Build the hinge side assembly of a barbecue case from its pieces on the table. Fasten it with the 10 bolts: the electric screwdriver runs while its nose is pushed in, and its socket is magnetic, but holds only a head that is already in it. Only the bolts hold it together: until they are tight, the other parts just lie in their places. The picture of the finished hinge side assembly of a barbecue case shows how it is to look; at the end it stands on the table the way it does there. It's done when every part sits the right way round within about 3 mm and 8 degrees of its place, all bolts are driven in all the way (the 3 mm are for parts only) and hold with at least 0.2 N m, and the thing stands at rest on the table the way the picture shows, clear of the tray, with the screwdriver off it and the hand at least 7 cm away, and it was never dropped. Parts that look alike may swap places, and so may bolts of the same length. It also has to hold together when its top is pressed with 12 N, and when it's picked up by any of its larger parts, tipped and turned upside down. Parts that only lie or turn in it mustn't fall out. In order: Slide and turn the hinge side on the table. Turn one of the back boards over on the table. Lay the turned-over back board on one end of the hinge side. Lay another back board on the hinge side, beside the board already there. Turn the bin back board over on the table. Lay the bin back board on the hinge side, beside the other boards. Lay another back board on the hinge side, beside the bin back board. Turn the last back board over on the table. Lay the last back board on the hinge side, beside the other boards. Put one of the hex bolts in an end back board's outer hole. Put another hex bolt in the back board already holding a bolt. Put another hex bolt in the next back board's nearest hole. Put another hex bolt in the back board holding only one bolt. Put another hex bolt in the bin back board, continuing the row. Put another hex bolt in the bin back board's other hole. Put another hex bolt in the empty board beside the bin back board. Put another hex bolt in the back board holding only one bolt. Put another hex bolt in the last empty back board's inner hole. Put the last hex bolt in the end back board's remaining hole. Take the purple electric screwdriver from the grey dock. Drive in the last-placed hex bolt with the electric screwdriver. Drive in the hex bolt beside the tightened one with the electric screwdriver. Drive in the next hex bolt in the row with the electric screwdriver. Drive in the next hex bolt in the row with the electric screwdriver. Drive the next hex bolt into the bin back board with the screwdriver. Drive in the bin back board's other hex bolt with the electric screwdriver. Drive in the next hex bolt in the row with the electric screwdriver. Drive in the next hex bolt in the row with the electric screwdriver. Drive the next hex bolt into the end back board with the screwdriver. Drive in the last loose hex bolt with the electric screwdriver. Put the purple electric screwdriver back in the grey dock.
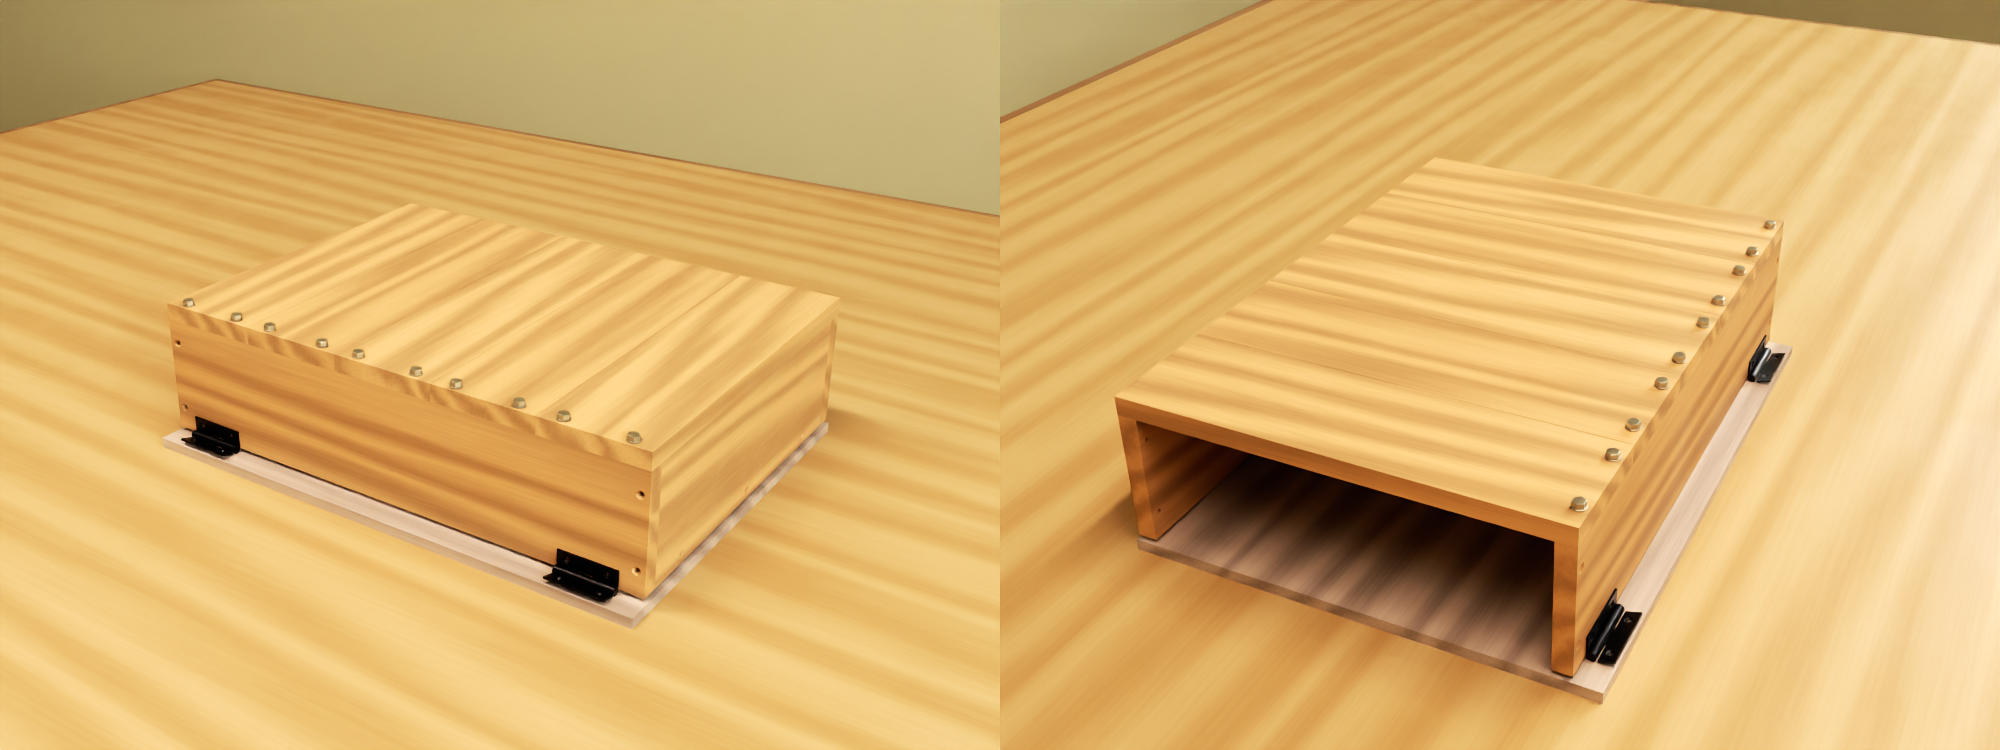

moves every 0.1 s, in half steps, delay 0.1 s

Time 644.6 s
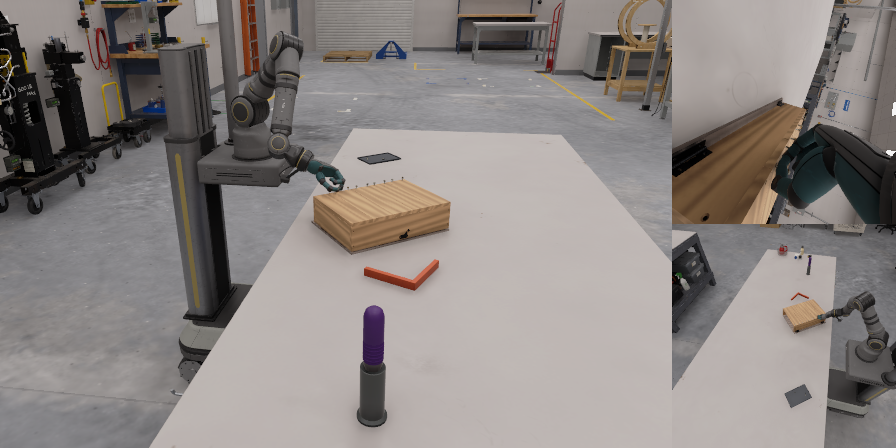C524 R501632606548555432582500558000t514536591i516543591m505536559e463540666

R500502502485500487500
R500502502487500491500
R500502500490500493500
R500500500494500496500
hold
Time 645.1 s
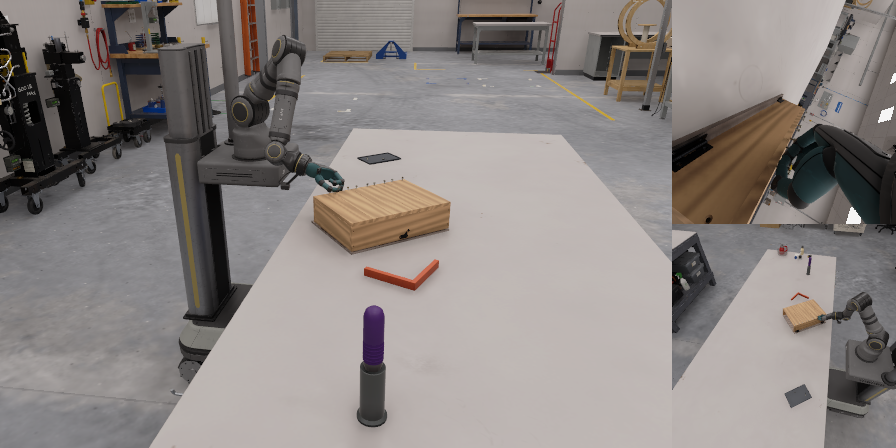C524 R501632606552542426582500557000t514536591i516543591m505536559e465542664

hold
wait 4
Rm500500502
Rt501500500
Rt500495500i499505500
Rm500500501
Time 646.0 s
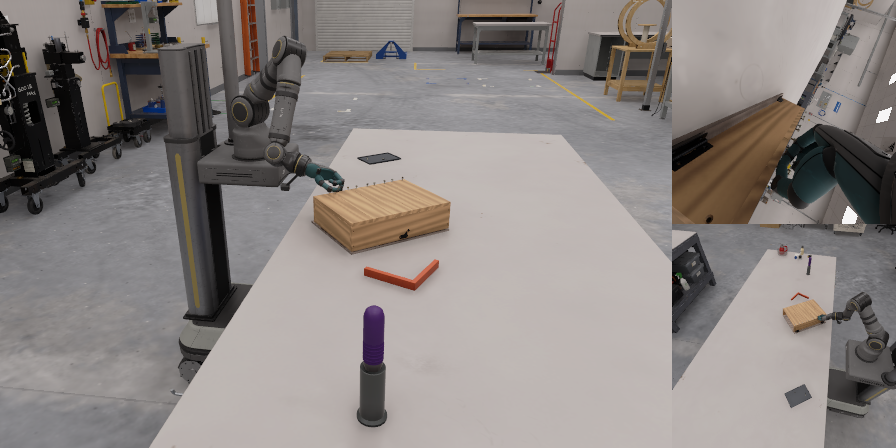C524 R501632606553541425582500558000t514535591i516543591m505536561e465543664

hold
hold
Rt500496500i499504500m500500501
hold
hold
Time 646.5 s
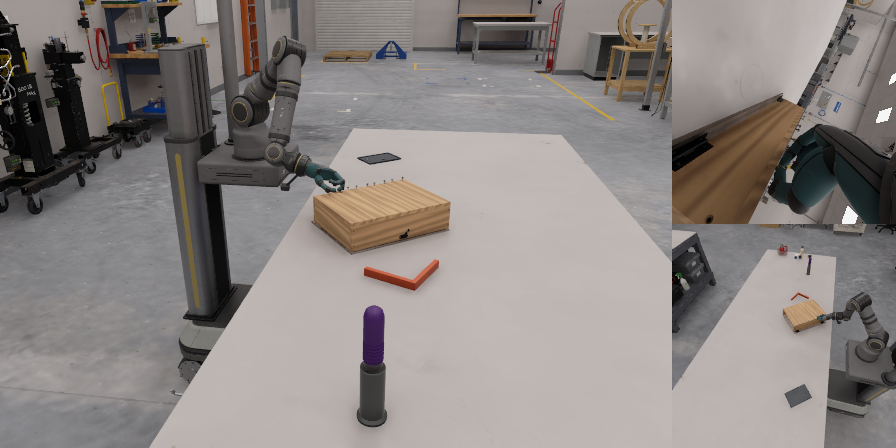C524 R501632606553541425582500558000t514530591i515549591m506536562e465543664

hold
R498498502502500502500
R493492510509500509500
R491486513519500513500
R495480510529500520500
R500478502533500524500
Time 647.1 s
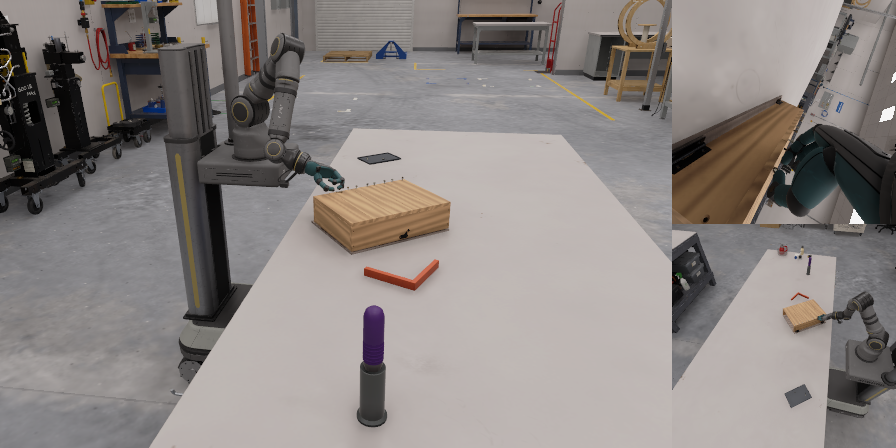C524 R500631607551547428582500558003t514528591i515551591m506536562e463540666

R502478496534500526500
R502478494535500524500
R503480492533500522500
R502484494525500520500
R502492496515500513500
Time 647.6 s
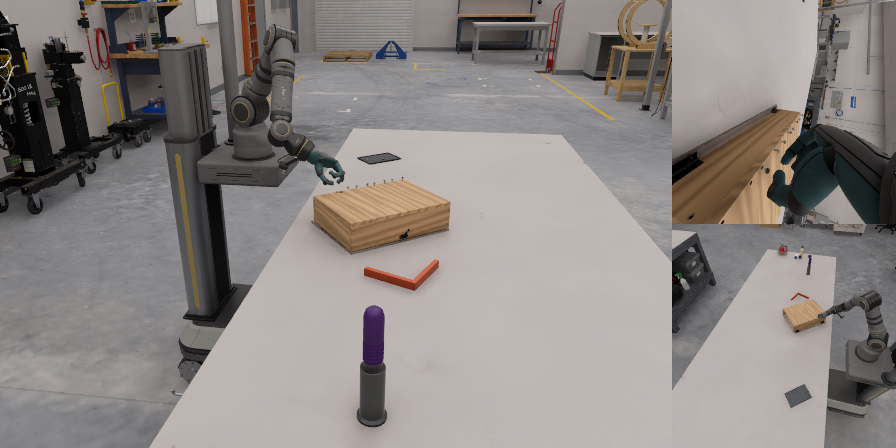C524 R500627608540572444582499558003t514528591i515551591m506536562e457534671

hold
hold
R500500500
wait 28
R502496500498502500500
R502488498494506502500
